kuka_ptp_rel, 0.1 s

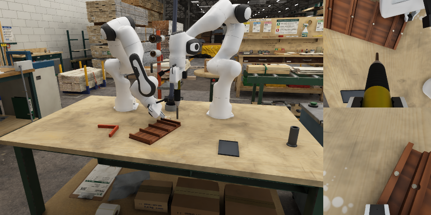R joints 8 27 45 147 131 20 -184, 253 -2 40, -11 67 -74, 99 16 0, 0. L joints 45 -22 -7 151 -4 51 -53, 376 117 273, 0 0 -100, -100 6 0, 35. Camera 1548 340 538, -92 -25 -31, -25 97 -2

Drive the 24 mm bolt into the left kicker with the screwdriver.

L: PTP_REL {A1 1.22, A2 -0.75, A3 1.88, A4 1.01, A5 1.17, A6 -0.22, A7 2.78}
L: GRIP(27.3)
